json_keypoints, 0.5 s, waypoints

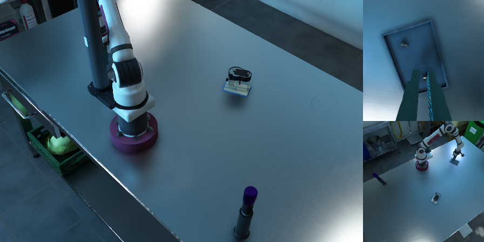R 160 389 27, 0 0 -100, 5 -100 0, 11. Camera -563 -808 1102, 48 49 -73, 72 -70 1
{"arm": {"points": [160.1, 389.1, 146.9, 159.5, 405.0, 26.9, 161.0, 373.9, 26.8]}}

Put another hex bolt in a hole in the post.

{"arm": {"points": [156.0, 384.9, 136.9, 154.3, 400.6, 16.9, 157.9, 369.6, 16.8]}}
